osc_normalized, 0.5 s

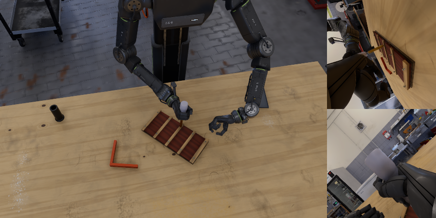R 467 -5 172, 49 87 4, 86 -50 12, 0, tips 30 55 86, 17 30 59, 5 29 59, -7 26 56, -18 24 54. L 542 80 92, 66 -63 -42, 71 70 6, 4, tips 15 -27 90, 15 -52 92, 5 -36 62, -9 -34 56, -18 -33 50. Base. Camera 1076 -270 1200, -54 11 -84, 18 98 1

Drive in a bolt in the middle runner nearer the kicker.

[0.001, -0.004, -0.005, 0.000, 0.000, 0.000, 1.00, 0.000, 0.000, 0.000, 0.000, 0.000, 0.000, 0.000, 0.000, 0.000, 0.000, 0.000, 0.000, 0.000, 0.000, 0.000, 0.000, 0.000, 0.000, 0.000, 0.000, 0.000, 0.89, 0.000, 0.000, 0.000, 0.000, 0.000, 0.000, 0.000, 0.000, 0.000, 0.000, 0.000, 0.000, 0.000, 0.000, 0.000, 0.000, 0.000, 0.000]
